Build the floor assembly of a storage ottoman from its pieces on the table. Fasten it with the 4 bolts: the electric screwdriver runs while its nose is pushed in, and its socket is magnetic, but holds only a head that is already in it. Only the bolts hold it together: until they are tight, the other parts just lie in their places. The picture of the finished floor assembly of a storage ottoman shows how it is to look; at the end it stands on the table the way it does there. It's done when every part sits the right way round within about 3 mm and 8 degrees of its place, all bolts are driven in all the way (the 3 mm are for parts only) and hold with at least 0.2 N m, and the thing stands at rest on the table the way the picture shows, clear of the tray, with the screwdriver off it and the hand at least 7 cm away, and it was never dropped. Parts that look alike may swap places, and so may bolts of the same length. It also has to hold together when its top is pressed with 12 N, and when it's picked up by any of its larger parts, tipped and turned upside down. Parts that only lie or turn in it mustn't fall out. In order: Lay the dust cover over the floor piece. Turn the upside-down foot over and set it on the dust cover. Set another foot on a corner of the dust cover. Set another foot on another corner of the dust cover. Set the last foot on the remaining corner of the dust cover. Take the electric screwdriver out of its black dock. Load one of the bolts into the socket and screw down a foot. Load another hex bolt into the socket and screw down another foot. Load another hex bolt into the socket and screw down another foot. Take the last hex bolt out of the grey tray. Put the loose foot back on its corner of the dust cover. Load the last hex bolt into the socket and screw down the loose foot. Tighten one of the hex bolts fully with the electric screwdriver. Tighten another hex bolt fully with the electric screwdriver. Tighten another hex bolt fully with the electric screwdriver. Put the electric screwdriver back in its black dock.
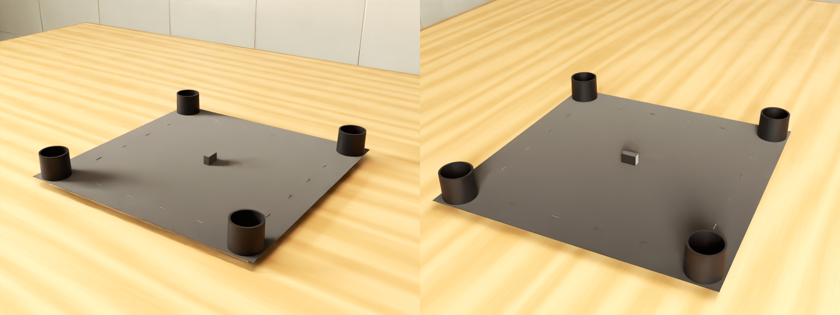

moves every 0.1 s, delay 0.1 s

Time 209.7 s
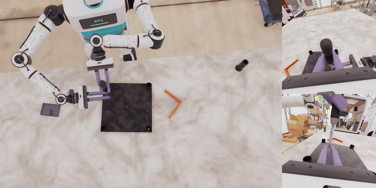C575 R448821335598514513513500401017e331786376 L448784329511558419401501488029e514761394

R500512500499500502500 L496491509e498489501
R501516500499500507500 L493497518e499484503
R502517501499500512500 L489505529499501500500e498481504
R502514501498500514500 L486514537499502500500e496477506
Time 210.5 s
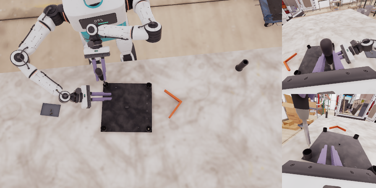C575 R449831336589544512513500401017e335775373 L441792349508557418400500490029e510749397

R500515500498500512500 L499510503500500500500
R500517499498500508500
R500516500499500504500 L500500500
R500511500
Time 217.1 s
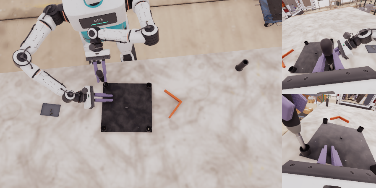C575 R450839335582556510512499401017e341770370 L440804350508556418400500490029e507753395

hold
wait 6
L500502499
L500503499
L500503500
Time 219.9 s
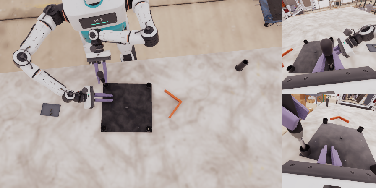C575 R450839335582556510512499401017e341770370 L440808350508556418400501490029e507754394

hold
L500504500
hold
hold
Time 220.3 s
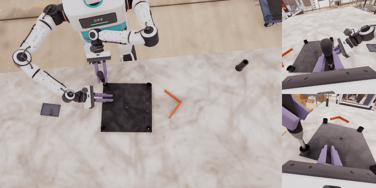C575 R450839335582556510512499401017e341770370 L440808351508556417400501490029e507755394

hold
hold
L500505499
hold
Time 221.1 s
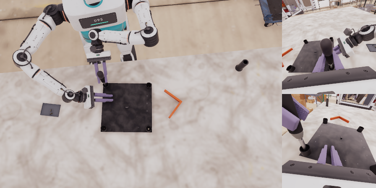C575 R450839335582556510512499401017e341770370 L440808351508556417400500490029e507755394

hold
hold
hold
L500505500
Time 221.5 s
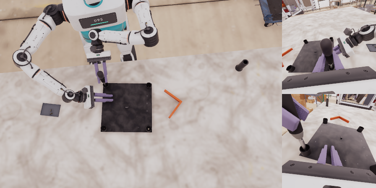C575 R450839335582556510512499401017e341770370 L440808351508556417400500490029e507755394

hold
hold
L500505499
hold
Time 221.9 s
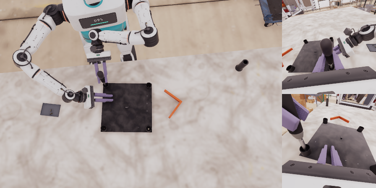C575 R450839335582556510512499401017e341770370 L440809351508556417400500490029e507755394

L500505500
hold
hold
hold
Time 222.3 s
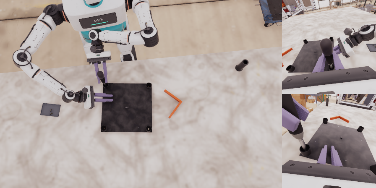C575 R450839335582556510512499401017e341770370 L440809351508556417400500490029e507755394

L500505500
hold
L500505500
hold
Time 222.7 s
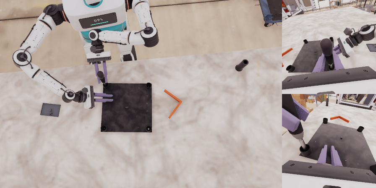C575 R450840335582556510512499401017e341770370 L440809350508556417400500490029e507755394

L499505500
hold
L500505500
L500505500
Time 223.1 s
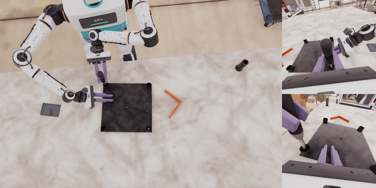C575 R450840335582556510512499401017e341770370 L440809350509556417401501490029e506755394

hold
hold
L500505500
hold
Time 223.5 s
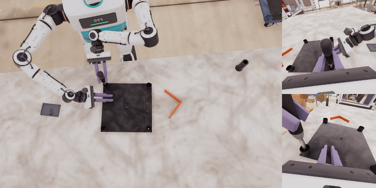C575 R450840335582556510512499401017e341770370 L440809350509556417401500490029e507755394

hold
L499505500
hold
hold
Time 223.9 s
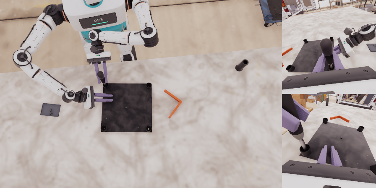C575 R450840335582557510512499401017e341770370 L440809350509556418401500490029e507755394

hold
L499505500
hold
hold
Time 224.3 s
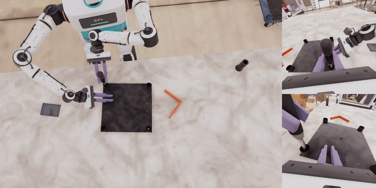C575 R450840335582557510512500401017e341770370 L440810350509556417401501490029e506755394

hold
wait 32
L500503500
L500499500
L500495500
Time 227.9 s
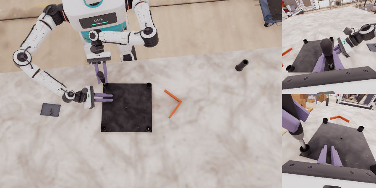C575 R450840335582557510512500401017e341770370 L440809350509556417400501490029e507755394

L500490500
R499504501 L499482500
R498499501 L499475501
R496491501501501502500 L500470498
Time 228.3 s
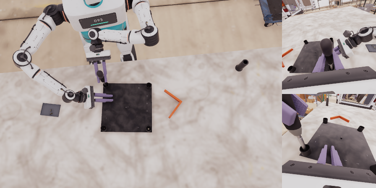C575 R450840335582557510512500401017e341770370 L440805351508557418400500490029e507753395

R492477500504504503500 L502463492500502500500
R484470498507507506500 L504461483500504500500
R472474495512513510500 L507468469499506500500
R463483494517518513503e487472515 L509477458499508500500
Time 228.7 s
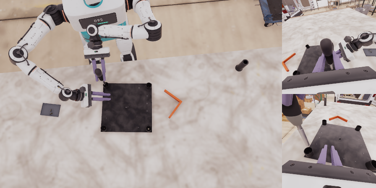C575 R446832335579560509506506400017e339761373 L441790347506557418400501493029e512746398

R459493493519520514500e485484513 L510481454500510500500
R458499494519520515500e487491511 L510483455500510500500
R458501494518521515500e488495510 L509485459499509501500
R458502494517522515497e488498509 L507489467499507501500
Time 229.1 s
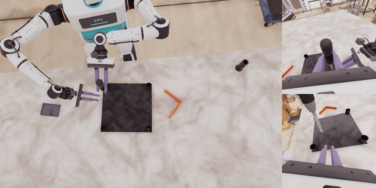C575 R428827333568573505474530408017e332752379 L445781328495558419400501507029e521748401

R457502493516523514500e488500509 L504492477499505500500
R457502493515524514500e489502508 L502495487
R457501493513525514500e489504507 L501497494
R458501493512525514500e490505506
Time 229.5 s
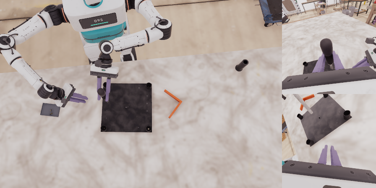C575 R410828330552585503438541433014e327753383 L447778317489557419401500514029e523750401

R457501494511526514500e491507505
R457501494510527514500e492506505
R457501494508527513500
R457501494507528513503e494501504
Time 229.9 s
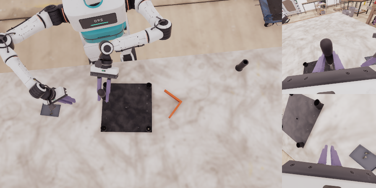C575 R388828327533595501409532475014e322755386 L447778316489557419401500514029e523750401

R457500494506528513500
R457502495505528513500e496502503
R457504494503528513500
R460509495503527513496 L500499501500501500500
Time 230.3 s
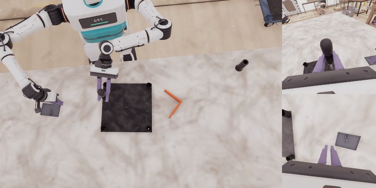C575 R372828324516599499402516513016e320755388 L447778316489557419401500514029e523750401

R468518496502522510500e501506497
R477524497502515507500e499514496
R488521499501507504505
R497514500500502501515
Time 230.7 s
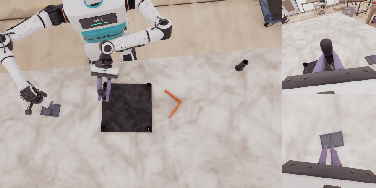C575 R357836322500600500411500546012e319759387 L447778316488557419401500515029e523750401

hold
R500502500
R500500500500500500497 L500499500
hold
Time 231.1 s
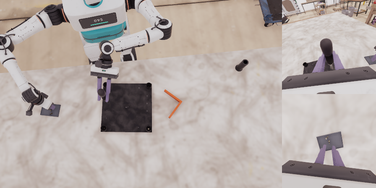C575 R356839322500600500411500546027e319760387 L447778316488557419401500515029e523750401

hold
hold
hold
hold
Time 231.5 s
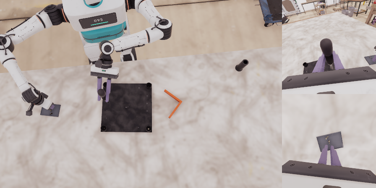C575 R356839323500600500411500547012e319760387 L447778316488557419401500515029e523750401

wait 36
R500500500499499500500
R500501499499498500500
R499502498500496500500
R499503497500494500500
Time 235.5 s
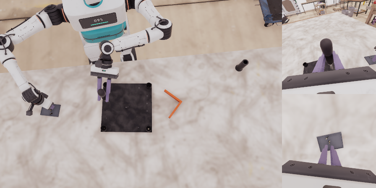C575 R356839322500600500410500544012e319760387 L447778316488557419401500515029e523750401

R498504496500493500500
R498504496500493501500
R499506497500494501500
R499508498499495500500
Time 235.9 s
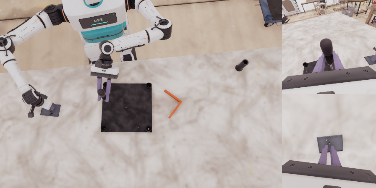C575 R356841321499600500406499535012e320761386 L447778316488557419401500515029e523750401

R499509499
R500507500500499500500
R500504500
hold
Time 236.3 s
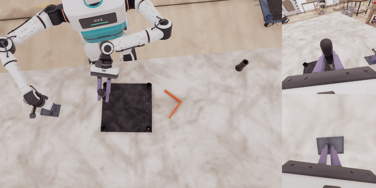C575 R355844320499600500405500532012e320762385 L447778316488557419401500515029e523750401

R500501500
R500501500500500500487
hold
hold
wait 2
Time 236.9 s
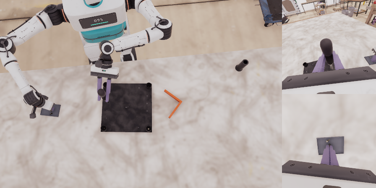C575 R356844320500600499405500531002e320762385 L447778316488557419401500515029e523750401

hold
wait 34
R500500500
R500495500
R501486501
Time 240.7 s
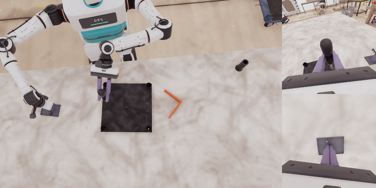C575 R356844320499600500405500532003e320762385 L447778316488557419401500515029e523750401

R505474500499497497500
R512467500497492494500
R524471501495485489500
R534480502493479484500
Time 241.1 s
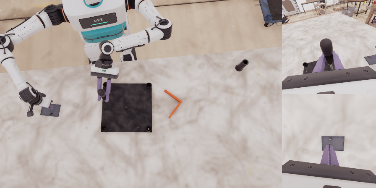C575 R360833320506600496403507523004e319760387 L447778316488557419401500515029e523750401

R538489501492476481500
R539494502491476481500
R539496502489477481500
R539496502487477481500e492510507
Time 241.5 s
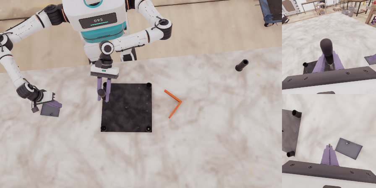C575 R376828321535593491407533486003e314763391 L447778316488557419401500515029e523750401

R539495502485478482500
R538495502484479482500
R538495503483480482500
R537494503481482482500
